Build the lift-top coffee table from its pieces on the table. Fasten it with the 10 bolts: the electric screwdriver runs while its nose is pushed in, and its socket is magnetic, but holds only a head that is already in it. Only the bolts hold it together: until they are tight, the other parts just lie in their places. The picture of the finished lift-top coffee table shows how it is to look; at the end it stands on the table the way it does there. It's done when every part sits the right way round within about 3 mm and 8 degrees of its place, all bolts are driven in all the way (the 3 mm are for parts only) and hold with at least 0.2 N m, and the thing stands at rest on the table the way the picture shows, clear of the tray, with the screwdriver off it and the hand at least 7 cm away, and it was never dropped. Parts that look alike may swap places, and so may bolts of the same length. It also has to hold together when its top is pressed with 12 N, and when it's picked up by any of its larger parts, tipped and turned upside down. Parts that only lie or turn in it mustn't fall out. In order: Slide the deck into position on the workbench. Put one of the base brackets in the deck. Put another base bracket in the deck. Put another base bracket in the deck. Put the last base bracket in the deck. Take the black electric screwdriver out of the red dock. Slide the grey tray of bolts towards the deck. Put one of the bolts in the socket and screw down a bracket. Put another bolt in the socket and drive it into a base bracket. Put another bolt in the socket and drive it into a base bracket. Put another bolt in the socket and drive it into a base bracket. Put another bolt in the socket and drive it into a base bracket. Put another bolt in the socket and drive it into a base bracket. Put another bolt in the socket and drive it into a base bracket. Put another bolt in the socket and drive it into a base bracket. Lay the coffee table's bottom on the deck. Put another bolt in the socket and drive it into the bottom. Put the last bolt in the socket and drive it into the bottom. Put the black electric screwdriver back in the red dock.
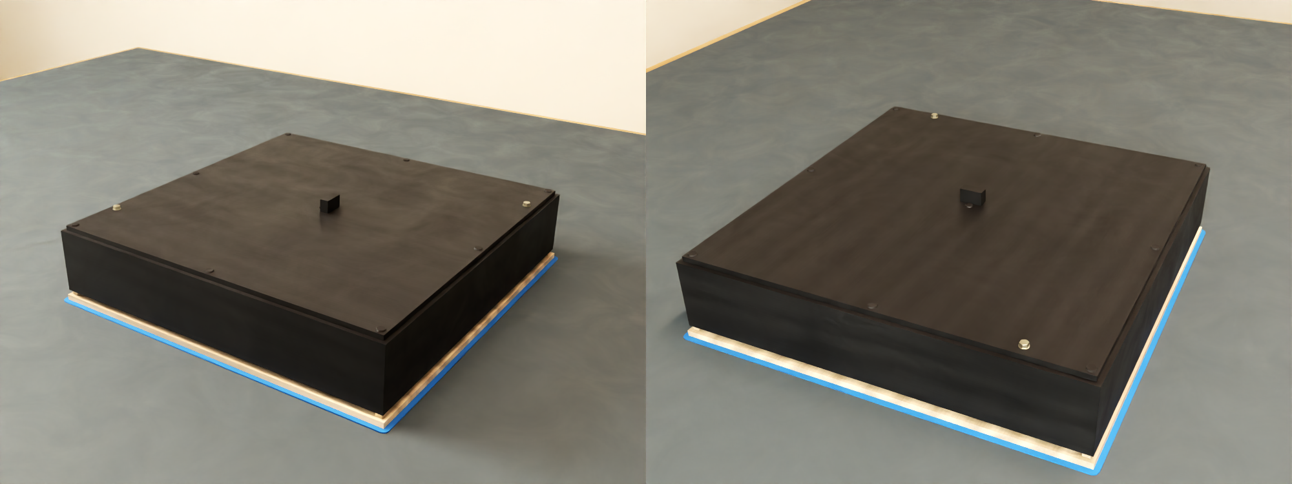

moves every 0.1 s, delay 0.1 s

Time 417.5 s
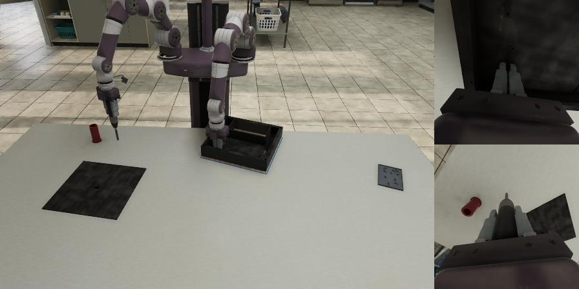C534 R380674570500600501583501444035e405564608 L500715556505600501591496459008e508594583

L500497501
L500496501
L501494501
L501492501
L501489501
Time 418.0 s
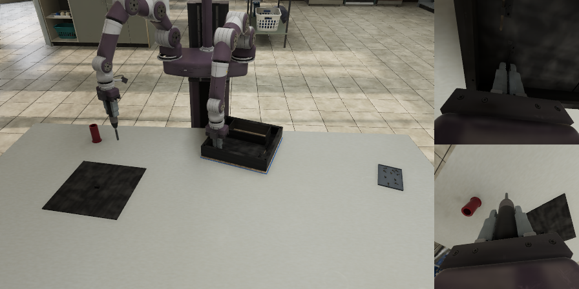C534 R380674570500600501583501444035e405564608 L500714556505600501591496459008e508593584

L501487501
L501489501
L501492501
L501496501
